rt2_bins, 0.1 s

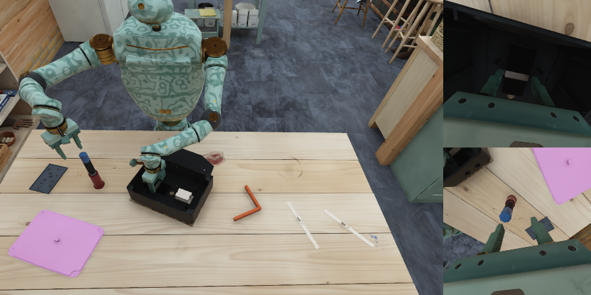R 497 -309 260, 0 1 -100, 78 -63 0, 56. L 505 -14 42, -1 -2 -100, -91 41 0, 60. Base. Camera 1183 207 1083, -65 5 -76, 3 100 4

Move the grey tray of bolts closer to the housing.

0 128 128 128 128 128 128 124 128 128 145 128 128 128 117 128 128 128
